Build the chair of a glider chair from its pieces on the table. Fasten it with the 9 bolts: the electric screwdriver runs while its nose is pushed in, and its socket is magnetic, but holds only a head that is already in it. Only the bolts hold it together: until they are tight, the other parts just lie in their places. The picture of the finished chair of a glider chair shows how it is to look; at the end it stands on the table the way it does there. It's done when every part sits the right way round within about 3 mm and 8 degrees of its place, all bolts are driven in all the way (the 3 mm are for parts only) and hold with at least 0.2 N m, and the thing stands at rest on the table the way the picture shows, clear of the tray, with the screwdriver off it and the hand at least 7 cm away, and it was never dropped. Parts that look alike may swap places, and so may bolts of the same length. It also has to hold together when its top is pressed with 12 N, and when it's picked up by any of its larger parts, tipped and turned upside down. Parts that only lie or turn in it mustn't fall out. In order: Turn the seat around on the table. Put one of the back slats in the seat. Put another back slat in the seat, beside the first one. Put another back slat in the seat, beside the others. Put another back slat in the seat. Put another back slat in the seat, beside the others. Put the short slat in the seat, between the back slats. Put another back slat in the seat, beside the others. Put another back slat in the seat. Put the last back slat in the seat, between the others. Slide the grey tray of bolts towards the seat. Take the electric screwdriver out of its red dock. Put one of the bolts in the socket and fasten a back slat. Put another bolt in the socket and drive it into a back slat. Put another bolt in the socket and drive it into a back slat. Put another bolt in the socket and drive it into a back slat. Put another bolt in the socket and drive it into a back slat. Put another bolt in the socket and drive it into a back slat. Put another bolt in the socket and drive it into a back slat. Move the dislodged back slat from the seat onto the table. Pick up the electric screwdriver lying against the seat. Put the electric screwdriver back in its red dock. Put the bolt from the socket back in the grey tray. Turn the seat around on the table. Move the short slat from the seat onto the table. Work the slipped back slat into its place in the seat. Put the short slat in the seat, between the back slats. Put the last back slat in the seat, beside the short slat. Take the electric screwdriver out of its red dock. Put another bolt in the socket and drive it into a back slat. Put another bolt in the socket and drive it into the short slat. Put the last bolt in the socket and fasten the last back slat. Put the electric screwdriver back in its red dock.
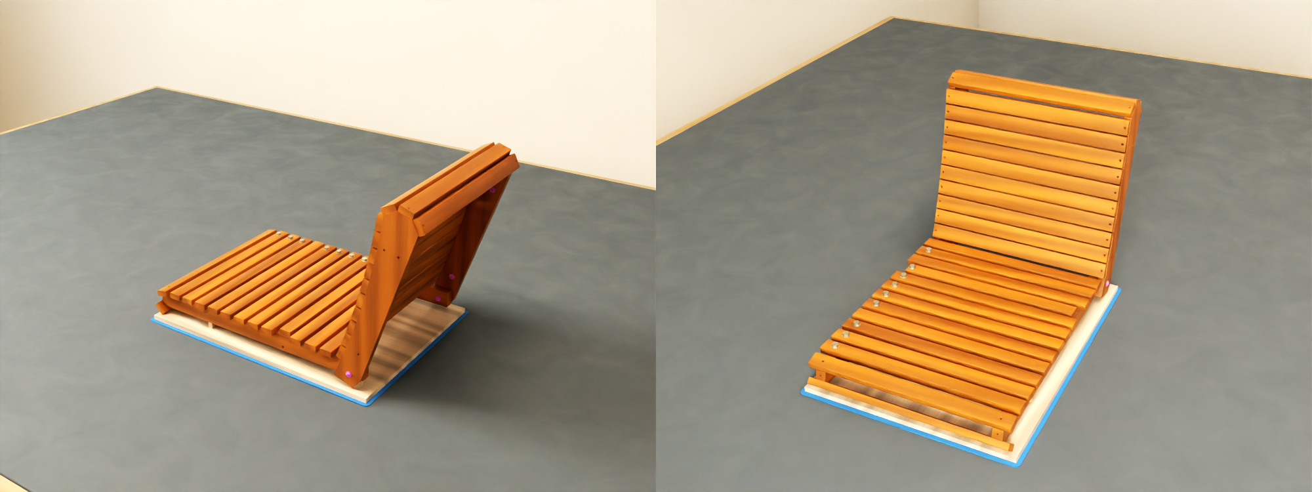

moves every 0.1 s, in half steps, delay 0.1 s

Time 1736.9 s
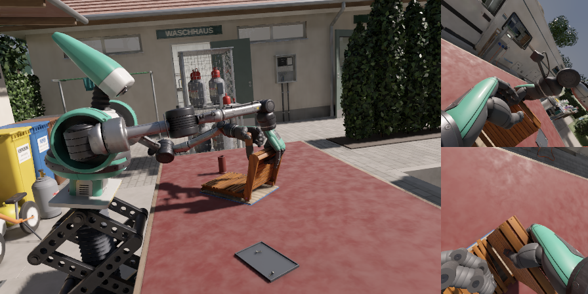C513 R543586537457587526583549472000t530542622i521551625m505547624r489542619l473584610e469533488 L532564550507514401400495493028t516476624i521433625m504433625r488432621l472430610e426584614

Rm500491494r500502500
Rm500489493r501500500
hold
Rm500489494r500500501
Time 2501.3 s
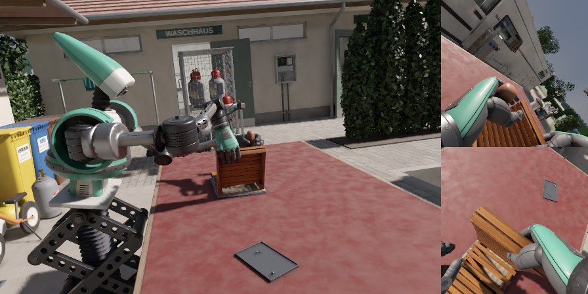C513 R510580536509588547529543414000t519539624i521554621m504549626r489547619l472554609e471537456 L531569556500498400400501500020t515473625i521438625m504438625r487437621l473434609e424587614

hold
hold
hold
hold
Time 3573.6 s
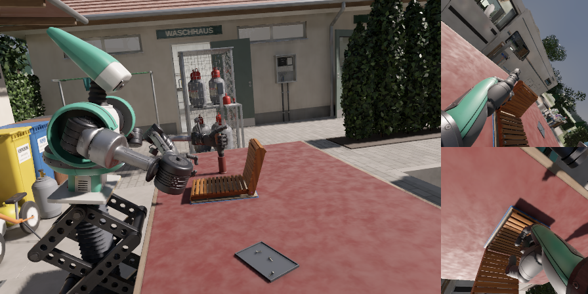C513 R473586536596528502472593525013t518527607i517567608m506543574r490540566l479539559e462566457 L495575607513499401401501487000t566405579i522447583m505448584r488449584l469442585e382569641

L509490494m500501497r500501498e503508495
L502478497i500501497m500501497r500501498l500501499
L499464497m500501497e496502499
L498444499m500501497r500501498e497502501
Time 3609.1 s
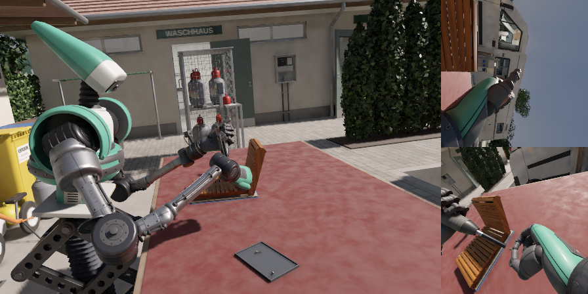C513 R504588496462554575592517534000t518541606i519553608m507545562r490543556l478542551e437583400 L503541523537426443408482464000t567405579i522452581m505455580r488458578l470450580e387607555

R496496499500518481500
R496498499503518478500
R496498499504520476500
R497498501504522476500i504484489
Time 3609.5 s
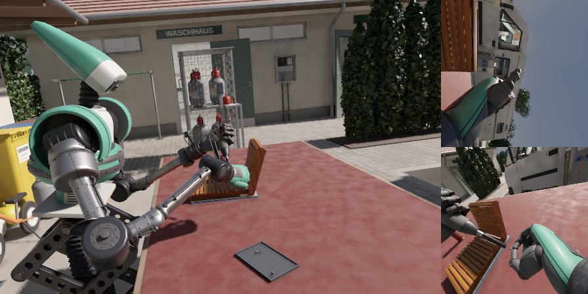C513 R505588496478558578597505524000t518541606i519553608m507545562r490543556l478542551e432584397 L503541523536426443408483464000t567405579i522452581m505455580r488458578l470450580e387607555

R496498502505524474500
R496496502505524474500
R494496501505524474500
R496496502504524472500
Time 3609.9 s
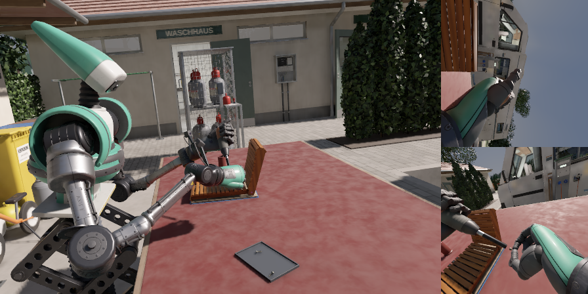C513 R505588496500558582599488508000t518541606i519553608m507545562r490543556l478542551e423588397 L503541523536426443408483464000t567405579i522452581m505455580r488458578l470450580e387607555

R496500502504524472500t503518487
R496498502503524473500
R496498502505524474500
R497500501505522474500
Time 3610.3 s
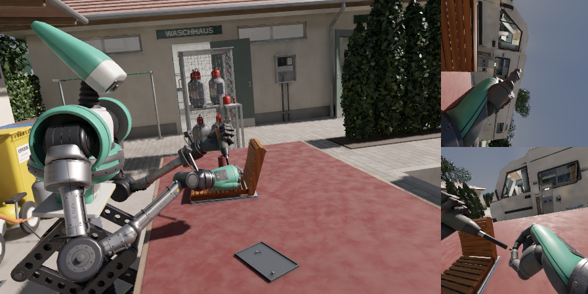C513 R505587496524553581595470492000t518541606i519552608m507545562r490543556l478542551e411597404 L503541523536426443408483464000t567405579i522452581m505455580r488458578l470450580e387607555

R497502501504520476500
R497500501503520478500
R496500502503518481500
R499500502503514485500
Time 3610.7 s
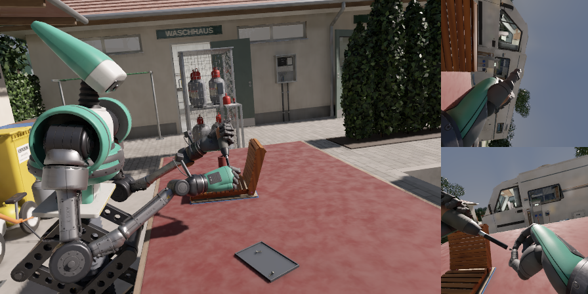C513 R506587496544546578587455478000t518541606i519552608m507545562r490543556l478542551e398603417 L503541523536426443408483464000t567405579i522452581m505455580r488458578l470450580e387607555

R499500502501508491500
R500500500
hold
hold
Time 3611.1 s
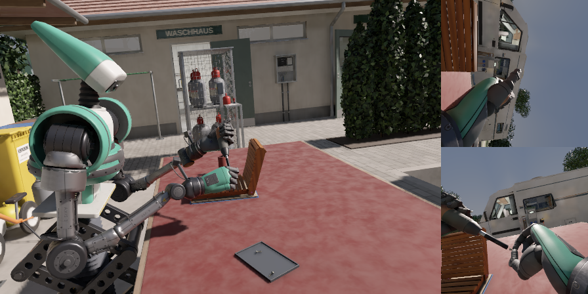C513 R506587496552542575581449472000t518541606i519552608m507545562r490543556l478542551e392605425 L503541523536426443408482464000t567405579i522452581m505455580r488458578l470450580e387607555

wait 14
Rt503518486
hold
hold
hold
hold
hold
hold
hold
R500500500499498497500
R502498504493488488500
R504498505487480480500
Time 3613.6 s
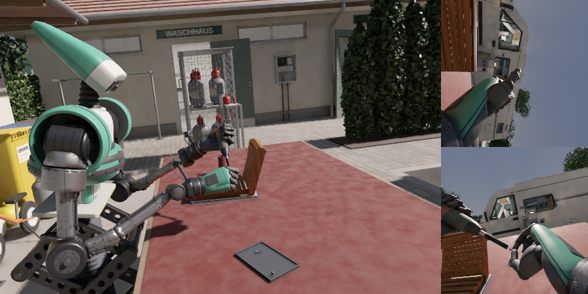C513 R506587497551541575581448473000t518541606i519552608m507545562r490543556l478542551e392605425 L503541523536426443408482464000t567405579i522452581m505455580r488458578l470450580e387607555

R504494505482478476500
R501496503483482479500
R498494503490488486500
R497498505t502517488i503485489
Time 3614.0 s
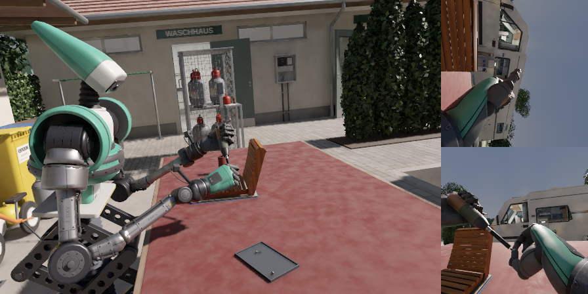C513 R506586498547543577575434491000t518542606i519551607m507545562r490543556l478542551e401601412 L503541523537426443408482464000t567405579i522452581m505455580r488458578l470450580e387607555

R497498505
R500498500
Ri503484489
hold
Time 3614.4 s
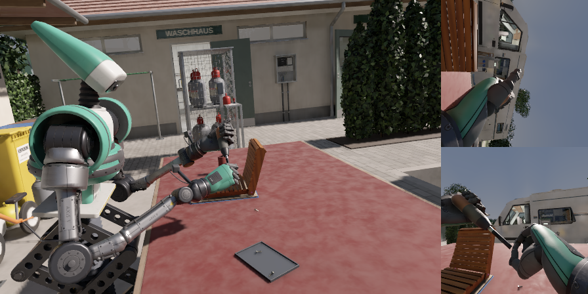C513 R506586498547542578574434492000t518542606i520551607m507545562r490543556l478542551e402601410 L503541523536426443408482464000t567405579i522452581m505455580r488458578l470450580e387607555

R498500499t502517488
Rt502516490i503486490
Rt502515490m500500501
Rt502514491i503488491r500500501l501500501
Rt502513492i503489492m500500502
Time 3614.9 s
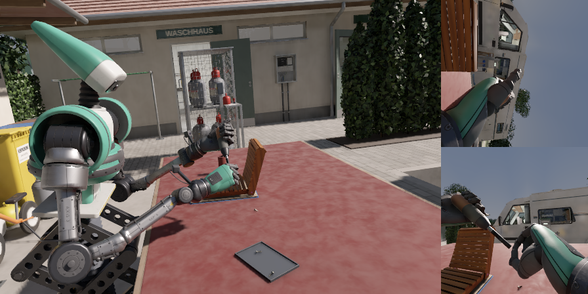C513 R506586498547542578574434492000t518542607i519551608m507545563r490543556l478542551e402600410 L503541523536426443408482464000t567405579i522452581m505455580r488458578l470450580e387607555

Ri503488492
Rr500500501l500499501
Ri503489492m500500501
Rt501511493i502490493
Rm500499501r500499501l501500501
hold
Rm500500501
hold
Rt501511493
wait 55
R498498499 L499496502
R495494490 L497488512
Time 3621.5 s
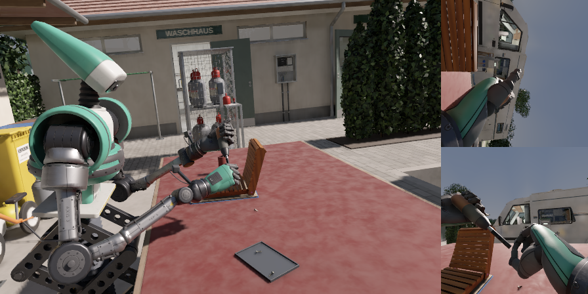C513 R506586498547542578574434492000t518543607i520551608m507545566r490542559l479541553e402600410 L503541523536426443408482464000t567405579i522452581m505455580r488458578l470450580e387607555

R489488481 L492480526
R494494477490494505500 L481478547
R507504478478486512500 L471480567
R527520491469478518500t501508495i501493495m500499502r500500502l500500502 L461486585
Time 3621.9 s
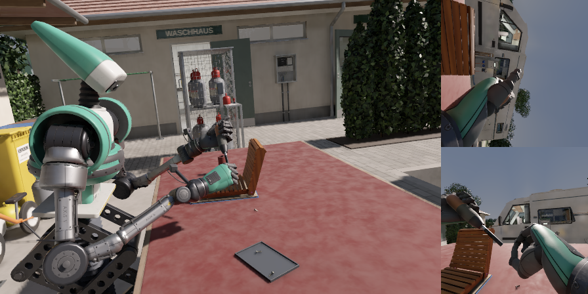C513 R505585494544547577576435496000t518543607i520551608m507545566r490542559l479541553e406595400 L500538530537426443408482464000t567405579i522452581m505455580r488458578l470450580e386605567

R541534503463474524500t500500498i500501498m499499505 L458490594
R551544507457472525500t499494500i499506500m499499507r500499506l500498506e643386446 L455494602
R554546505455472525500t499493500i499507500m500500506e629400479 L453494605
R553546506455472525500m500500502r500499505e609428512 L450494606
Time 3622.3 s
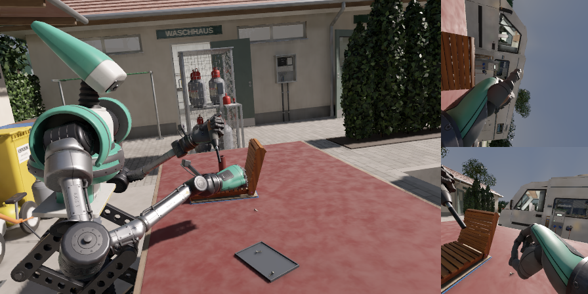C513 R511592495525567569583448521000t518541606i520553607m506543570r490541561l479540556e427580390 L493537546537426443409482464000t567405579i522452581m505455580r488458578l470450580e377602574

R550544511456472526500i499503500m500500502 L451494604
R545540515460472524500 L454494599m500500496
R542538513462474521500 L458496594
R537536512466478519500 L462496587e467486502
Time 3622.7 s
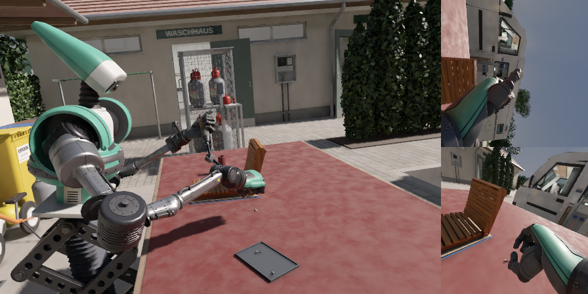C513 R521602495500587549583473549000t517536606i518558607m506543574r490540566l479539559e446568395 L484536567537427443408482464000t567405579i522452581m505455580r488458578l470450579e366599578

R531536511470480516500 L464494577
R525534509477484514500 L469494566498498499500
R518536505482488510500 L474498555
R512532503490494505500 L481496540e498504492
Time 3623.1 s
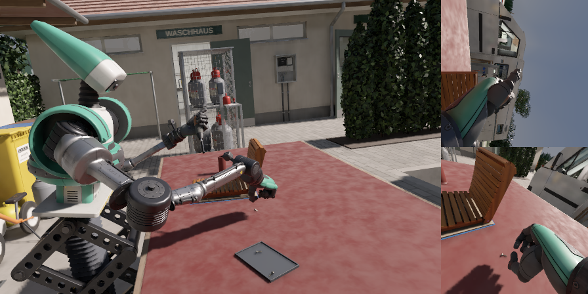C513 R526610497483594529577494564000t517536606i518559607m506543574r490540566l479539559e457566407 L477535582537426443409482464000t567405579i522452581m505455579r488458578l470450579e360596578

R504526501 L487498530
R500516500 L493498517
L496498507
R500500500500500500500
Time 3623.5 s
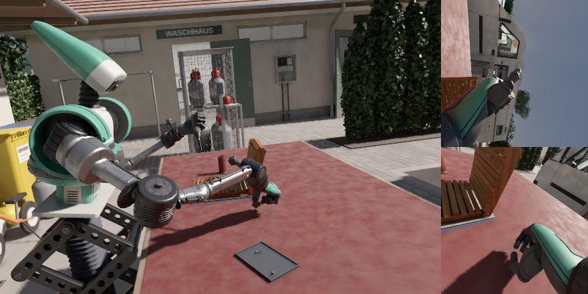C513 R528615497480595524575499566000t517536606i518559607m506543574r490540566l479539559e459567411 L474535589537426444409482463000t567405579i522452581m505455579r488458578l470450579e360597578

hold
hold
hold
hold
hold
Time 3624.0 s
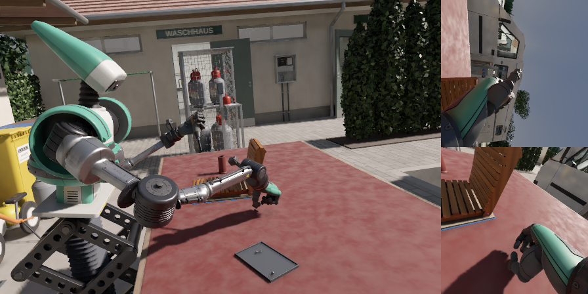C513 R528616497480595524575499566000t517536606i518559607m506543574r490540566l479539559e459567411 L474535589537426444409482463000t567405579i522452581m505455579r488458578l470450579e360597577

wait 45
R496500502500494500500
R493504507500482500500
R492506512500474500500
R491508513500472500500
R490510512500478500500
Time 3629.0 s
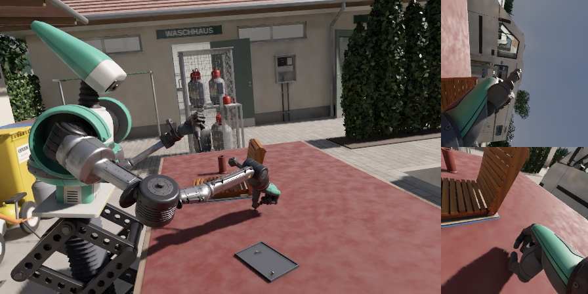C513 R527616498477595522568499573000t517536606i518559607m506543574r490540566l479539559e460567413 L474535589537426444409482463000t567405579i522452581m505455579r488458578l470450579e360597577

R491514511
R493516507
R495514504
R497510501
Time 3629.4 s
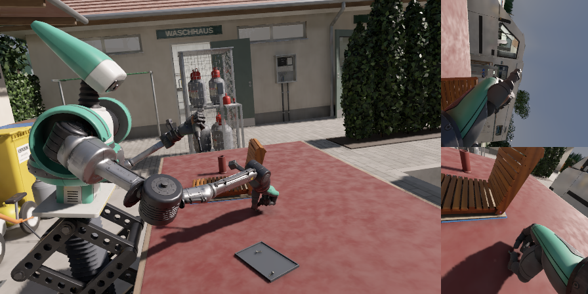C513 R525619500475595519560500580000t517536606i518559607m506543574r490540566l479539559e460569416 L474535589537426444409482463000t567405579i522452581m505455579r488458578l470450579e360597577

hold
hold
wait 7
R499502497
R499504497
